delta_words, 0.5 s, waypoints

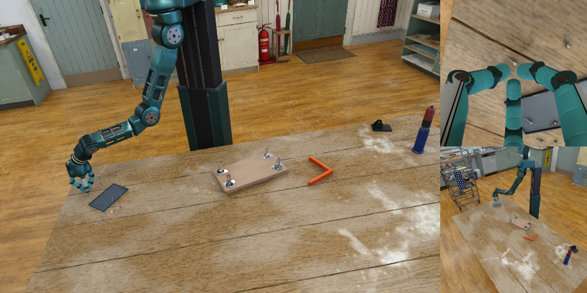R -690 832 985, -11 99 -1, 99 11 8, 11, tips 0 -14 152, 12 7 153, -12 7 153. Base. Camera 870, -6 56 82, 99 11 0

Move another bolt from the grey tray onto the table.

R right 72 up 11 near 64 cw 9 tipleft 4 open 1t500501500i500500500m500500500
